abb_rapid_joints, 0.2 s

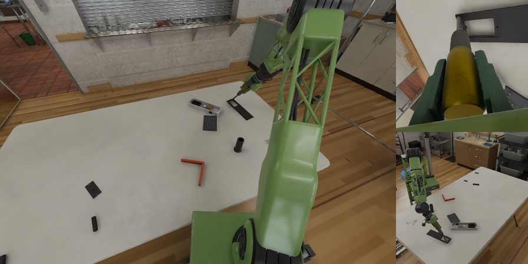R joints 13 44 96 55 35 -2, 976 -93 147, 39 39 -83, -72 -43 -54, 34. Torso joints 587. Base. Head 2 48. Camera 19 197 747, 67 2 -74, 3 -100 0
MoveAbsJ [12.7,44.0,96.0,55.3,34.5,-1.6], vmax, fine, tool0;
g_MoveTo 34.1;
Set_torso [586.9];
Set_base [0.0,0.0,0.0];
Set_head [1.9,47.9];

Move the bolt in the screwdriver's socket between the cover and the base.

MoveAbsJ [12.7,44.0,96.1,55.6,34.5,-1.8], vmax, fine, tool0;
g_MoveTo 0.0;
